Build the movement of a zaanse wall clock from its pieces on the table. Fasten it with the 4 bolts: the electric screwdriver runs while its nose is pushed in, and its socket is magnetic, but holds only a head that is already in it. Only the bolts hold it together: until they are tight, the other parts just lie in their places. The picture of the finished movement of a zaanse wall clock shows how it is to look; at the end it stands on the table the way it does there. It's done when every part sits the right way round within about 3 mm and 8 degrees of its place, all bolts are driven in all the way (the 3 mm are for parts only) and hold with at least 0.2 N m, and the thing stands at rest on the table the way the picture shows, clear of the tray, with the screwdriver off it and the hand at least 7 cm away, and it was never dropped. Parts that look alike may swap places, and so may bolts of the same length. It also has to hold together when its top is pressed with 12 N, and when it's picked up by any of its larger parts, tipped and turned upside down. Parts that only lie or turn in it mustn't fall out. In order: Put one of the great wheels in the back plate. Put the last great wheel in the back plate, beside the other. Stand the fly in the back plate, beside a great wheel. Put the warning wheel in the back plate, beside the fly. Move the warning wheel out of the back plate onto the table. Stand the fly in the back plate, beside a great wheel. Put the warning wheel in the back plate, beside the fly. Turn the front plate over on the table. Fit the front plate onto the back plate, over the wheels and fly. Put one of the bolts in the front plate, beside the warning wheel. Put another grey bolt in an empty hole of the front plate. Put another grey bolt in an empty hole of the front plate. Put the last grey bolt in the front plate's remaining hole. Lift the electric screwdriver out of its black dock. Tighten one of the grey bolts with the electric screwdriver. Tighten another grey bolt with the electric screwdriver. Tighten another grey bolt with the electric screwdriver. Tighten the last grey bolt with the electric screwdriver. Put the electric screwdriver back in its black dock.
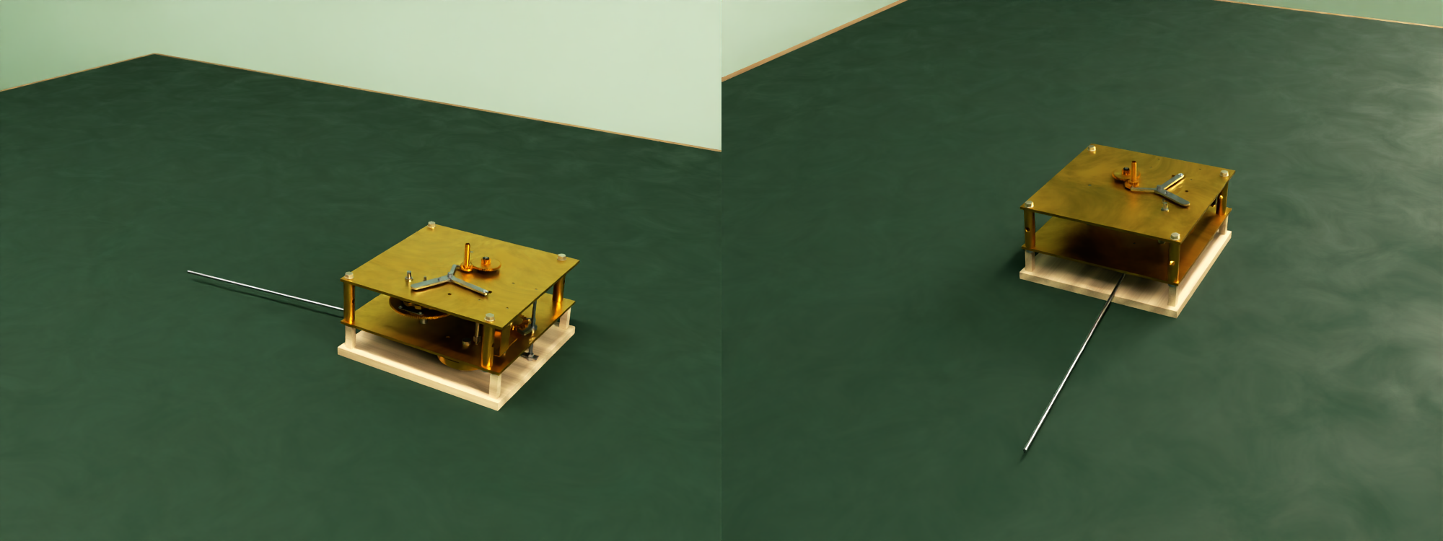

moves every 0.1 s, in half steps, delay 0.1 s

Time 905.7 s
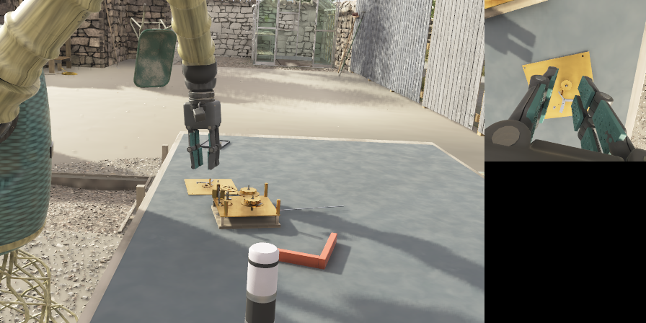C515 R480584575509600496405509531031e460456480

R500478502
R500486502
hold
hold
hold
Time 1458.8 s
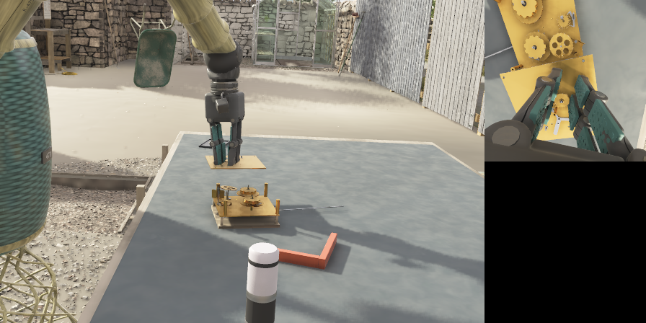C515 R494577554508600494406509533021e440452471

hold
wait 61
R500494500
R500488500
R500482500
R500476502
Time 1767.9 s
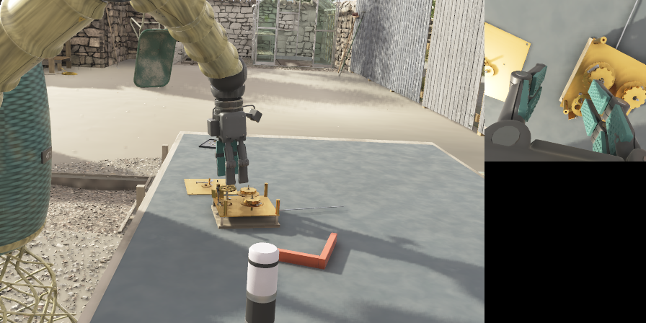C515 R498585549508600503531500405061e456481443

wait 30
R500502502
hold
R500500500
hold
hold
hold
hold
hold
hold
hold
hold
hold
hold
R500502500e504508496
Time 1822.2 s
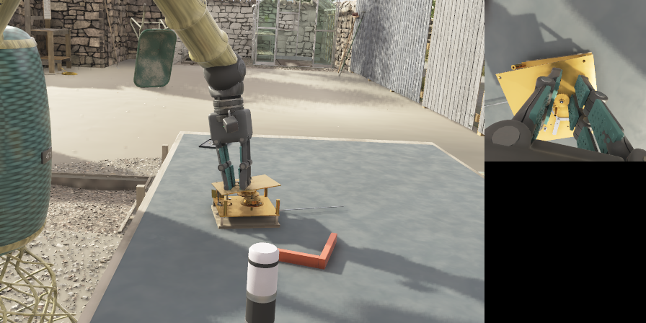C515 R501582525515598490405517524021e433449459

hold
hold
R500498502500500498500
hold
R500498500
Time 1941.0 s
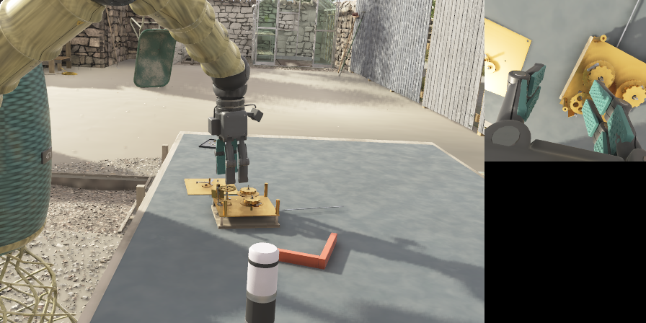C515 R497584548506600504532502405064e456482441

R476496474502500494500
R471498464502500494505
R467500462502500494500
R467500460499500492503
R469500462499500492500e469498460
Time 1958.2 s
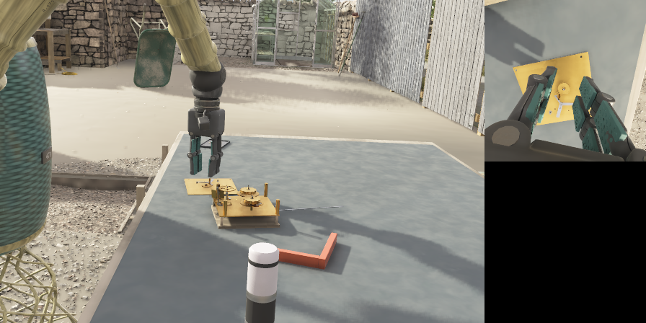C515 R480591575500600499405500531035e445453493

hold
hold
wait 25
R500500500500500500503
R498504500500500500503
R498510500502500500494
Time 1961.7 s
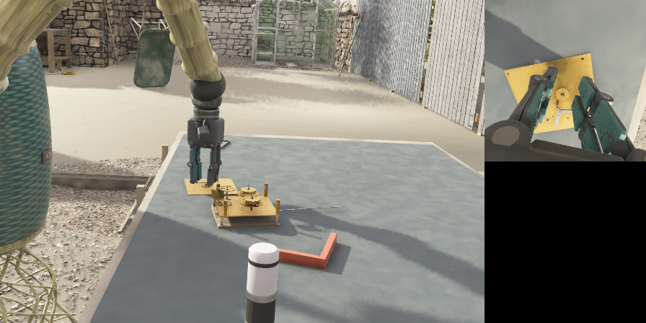C515 R480596575499600501405499530032e447455495

R498512500500500500503
hold
R500502502500500500497
hold
R500500500
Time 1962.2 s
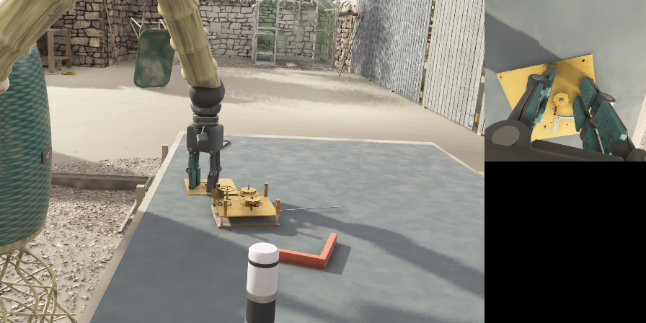C515 R480600576499600501405499530034e448456496

hold
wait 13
R500502500
hold
R500502500
R500502500
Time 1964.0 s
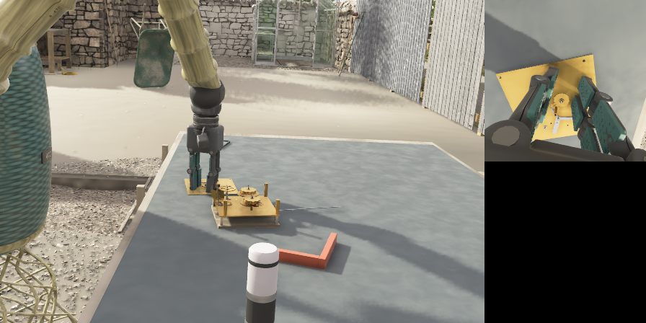C515 R480600576499600501405499530031e448456496

R500502500
R500500500
hold
hold
hold
hold
hold
hold
hold
hold
hold
hold
hold
hold
hold
hold
hold
R500502500
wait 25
R500502500500500500490
R500502500500500500490
R500502500500500502490
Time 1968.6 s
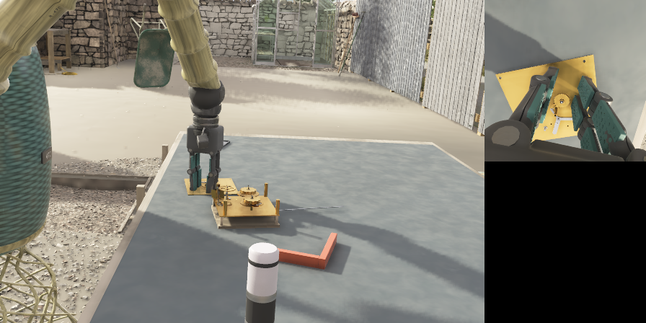C515 R480600575500600502405499530031e448457497

R500502502500500502488
R500500502500500500500
hold
hold
hold
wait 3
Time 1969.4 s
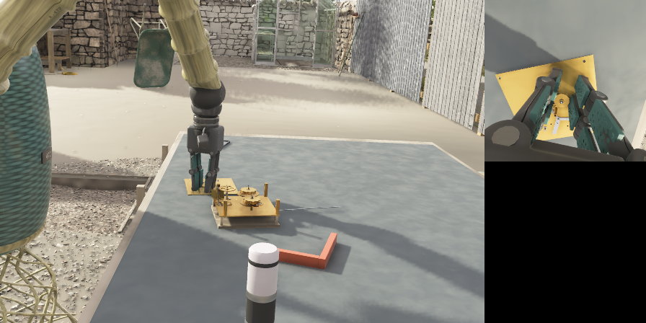C515 R480600576499600502405498530021e449457496

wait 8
R498498500
R498492500
R500480500
R500470500
R500462500
R500458500
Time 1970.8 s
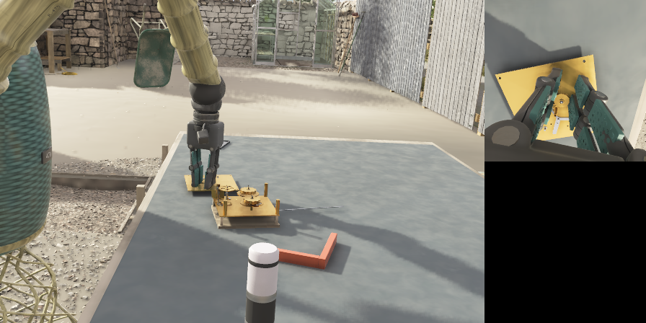C515 R479597576499600501405499530021e447455495

R500464500
R500476500
R500486500
hold
hold
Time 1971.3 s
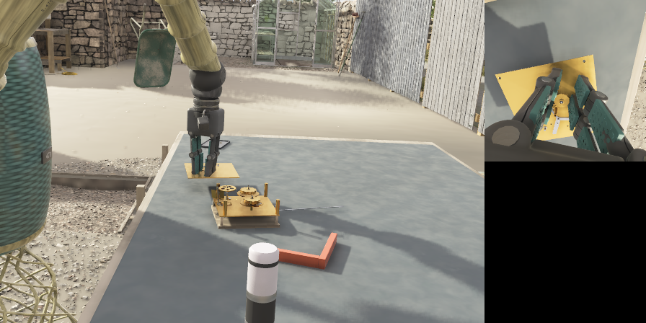C515 R479589575499600501405499530021e444452491

hold
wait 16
R502494498
R504486494
R507476485
R510466473
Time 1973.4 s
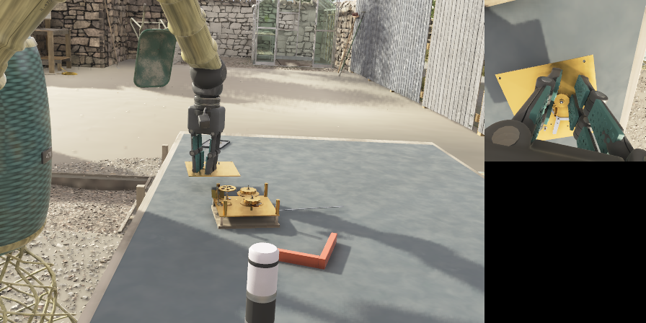C515 R480587574499600501405499530021e444452490

R517460459e486494447
R522462446
R527470436
R531482430e492502438
R533492425498500498500e494506440
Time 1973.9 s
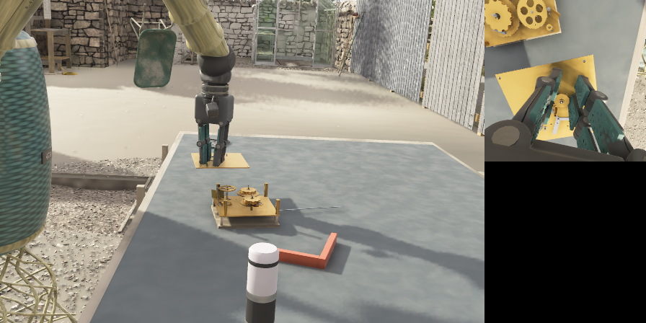C515 R486578560499600502405498530021e440450476

R533496423
R532498421
R534498421
R535502425e494516446
R531504434498502498500
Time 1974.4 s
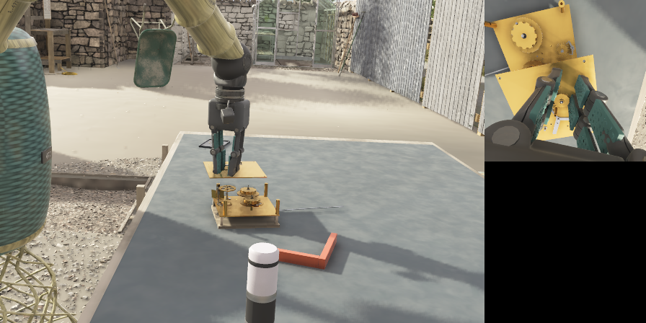C515 R496578537499600501405499530021e437454455

R524506446
R515508463e502512474
R510512477
R505512490
R502506498
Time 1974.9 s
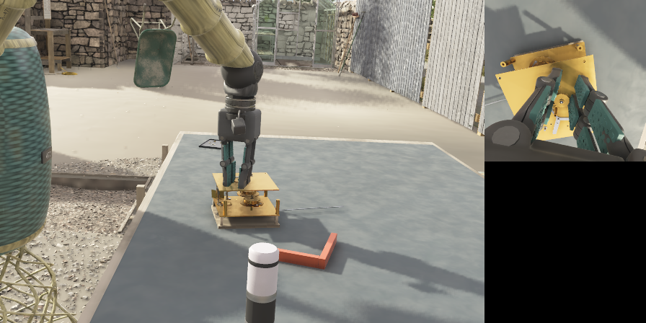C515 R501581527500600500405500531021e438456449

hold
hold
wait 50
R498498500500498498500
R498496500498498496500
R500494498495498492500
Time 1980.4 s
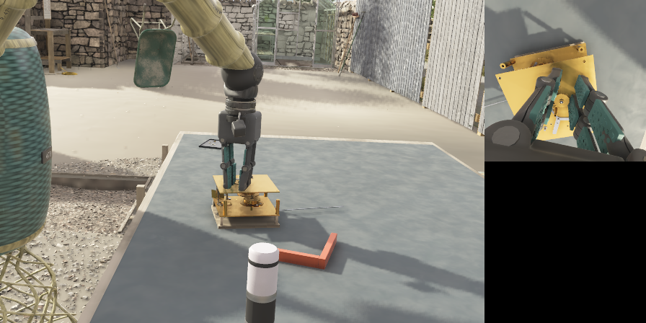C515 R501582527501600500405501530021e438457450

R500492496493496490500
R500490496491496489500
R498490496491496487500
R498492496491494487500
R498496496493496488500
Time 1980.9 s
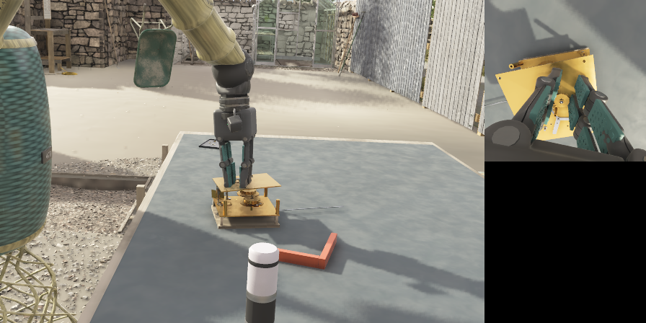C515 R501581526510599493404511527021e434451456

R500498498496498494500
R500500500
R500500500500500498500
hold
hold
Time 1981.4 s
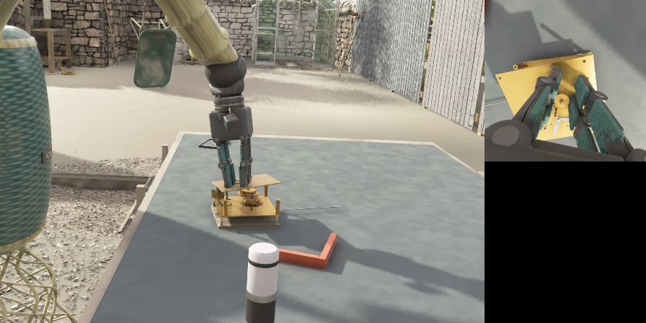C515 R501581525515598490405518524021e431448460

hold
hold
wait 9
R500500500
hold
R498502500
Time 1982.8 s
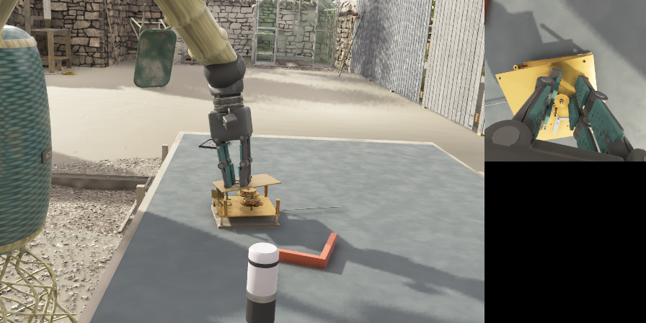C515 R501581525516598490405518524021e431447461

hold
R500500500
R500500500
hold
R500502502
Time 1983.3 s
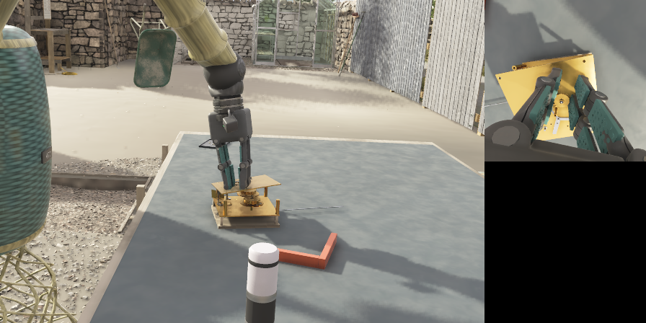C515 R501581525516598490405518524021e432448460

hold
R500502500
R500498500
hold
hold
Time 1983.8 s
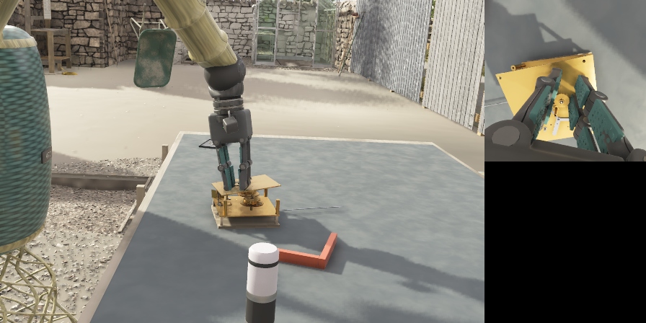C515 R501582525515598490405517525021e432448460

hold
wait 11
R500500500
hold
hold
hold
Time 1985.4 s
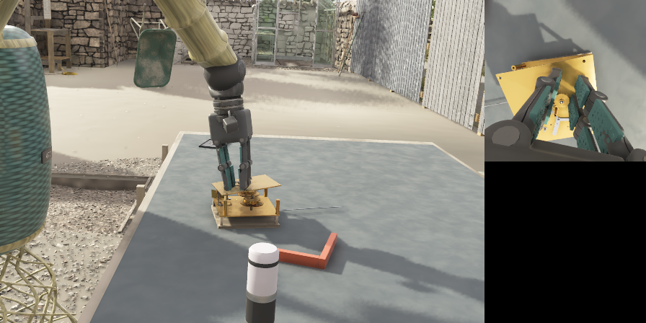C515 R501582525515598490405517524021e432448460

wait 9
R500498500
R498494500
R500496500504502500500
R500502498512502503500
R502508496518500505500
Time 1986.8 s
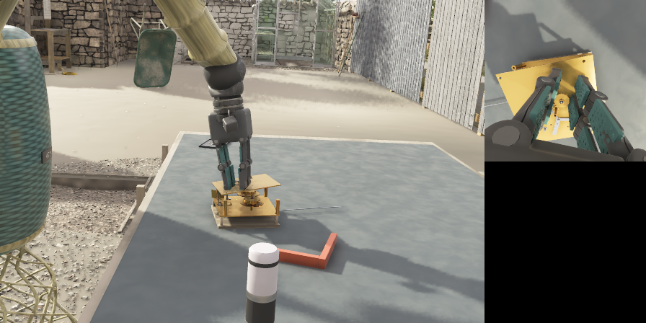C515 R501582525515599492405517525021e432448460

R502506494518500505500
R500502498516500503500
R500500500510500501500
hold
R500500502502500500500
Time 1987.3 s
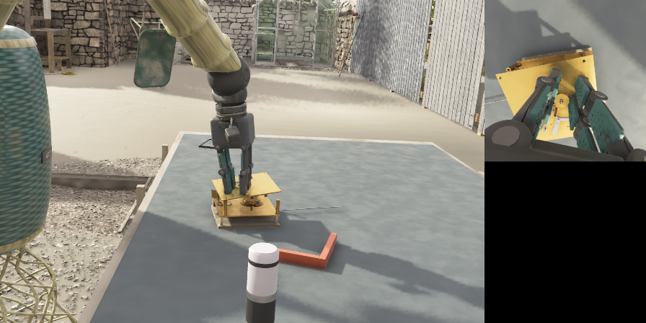C515 R501583524512599505404510527021e433454447

R498500502
hold
hold
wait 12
R500498500502500500500
R500500500504500498500
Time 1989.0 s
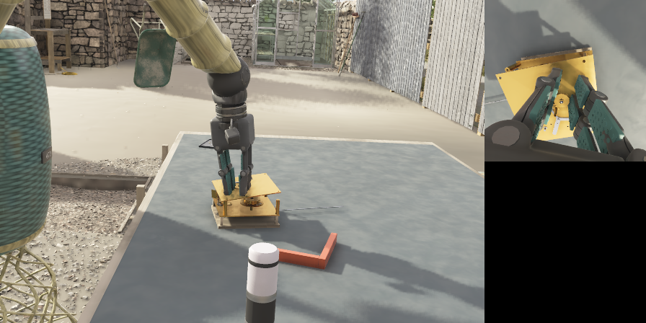C515 R501584524512599505404510527021e433454446

hold
hold
hold
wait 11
R498498500
R498498500500498498500
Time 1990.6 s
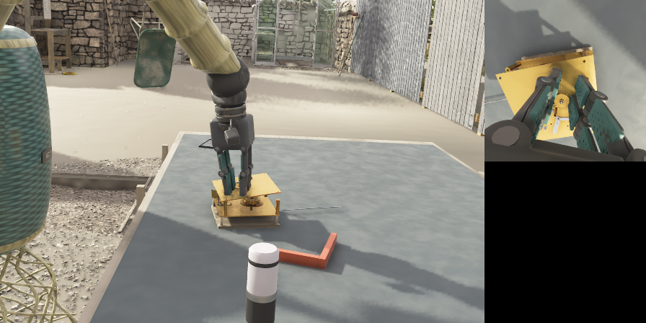C515 R501584524512599506404510527021e433455446

R500498502498498498500
R500500502496500498500
R500500502496500498500
hold
hold
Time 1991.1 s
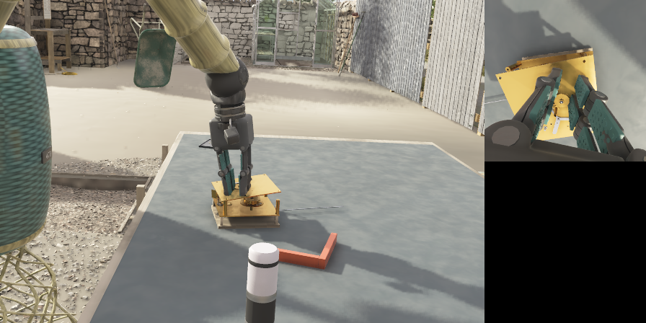C515 R501584524513599504404512526021e433453448

hold
hold
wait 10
R500500500498500498500
hold
R500500500498500500500
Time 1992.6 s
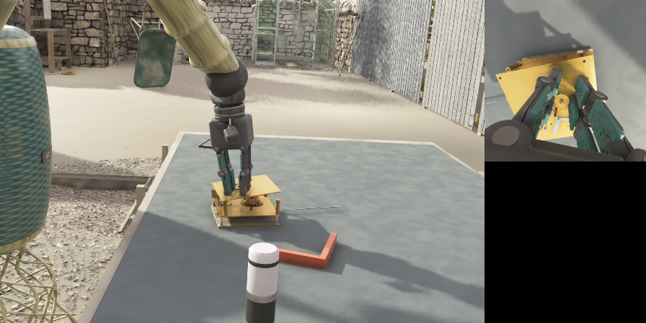C515 R501584524514599502404513526021e433453449

hold
hold
hold
hold
hold
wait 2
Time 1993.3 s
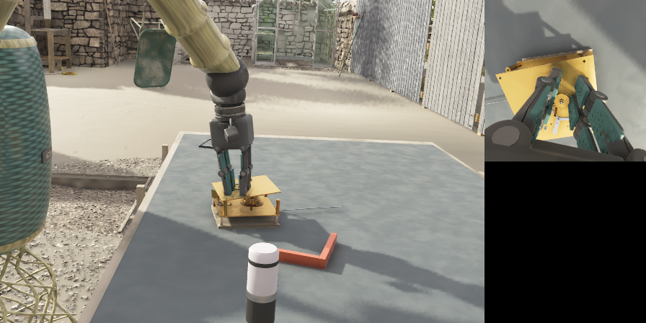C515 R501584524513599502404512526021e433453450

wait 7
R500500500500502500500
R500500500498504500500
R498500500
R498500500500504498500
R500502500500504500500
R500502500
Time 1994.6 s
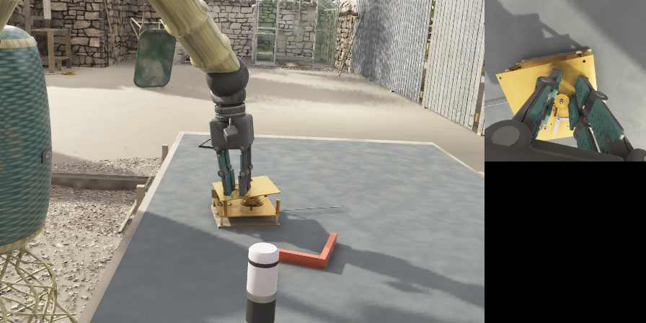C515 R501584524513599501405512529021e433452451

hold
hold
hold
hold
hold
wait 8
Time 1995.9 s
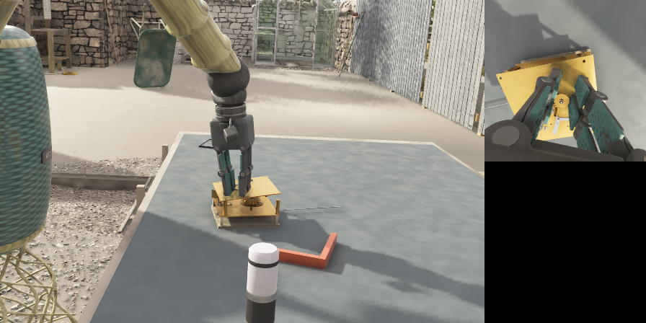C515 R501584524512599501405511529021e433453451

R500500500500502500500
R500500500498504500500
R500500500498504500500
R500500500
R500500500500502500500
R500500500498500502500
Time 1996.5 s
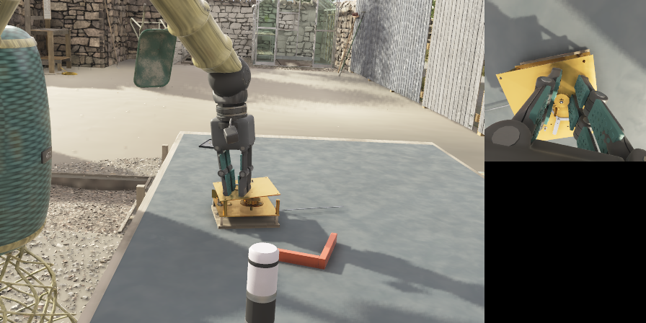C515 R501584524511599500406510531021e434452451

R502500502498498502500
hold
R500500500500500502500
R500500500498500506500
R500500500498500506500
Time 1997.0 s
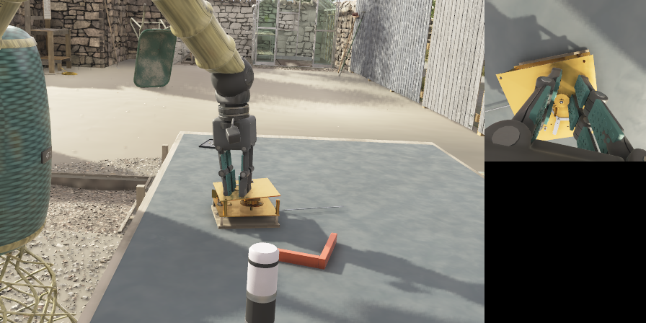C515 R501585524508600500405508531021e435454451

R500500500
R500500500500500500500
hold
hold
hold
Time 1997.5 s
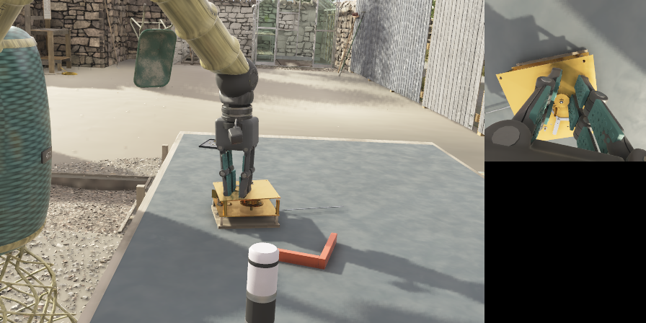C515 R501585524505600500405505531021e436455450

hold
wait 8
R500500502498500502500
R500500502496500504500e512508505
R500500502496500504500
hold
